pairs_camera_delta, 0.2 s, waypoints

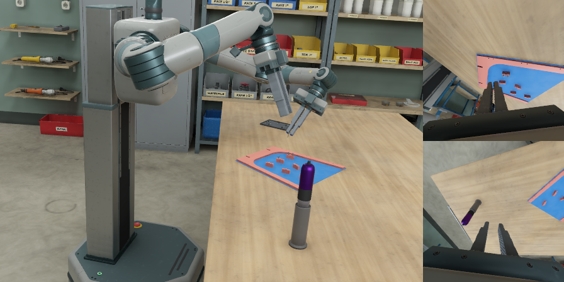R 201 -82 1254, 31 95 9, 40 -22 89, 27. L 309 -38 1798, -56 82 -12, 80 50 -32, 6. Base. Camera 632, 6 -94 -33

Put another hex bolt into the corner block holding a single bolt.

R: position x=+0 y=+0 z=+0 | L: position x=-2 y=+25 z=-51 rotation rx=-10.7 ry=+18.5 rz=-1.8 grip=-6 | base forward=+0 left=+0 turn_left=+0.0
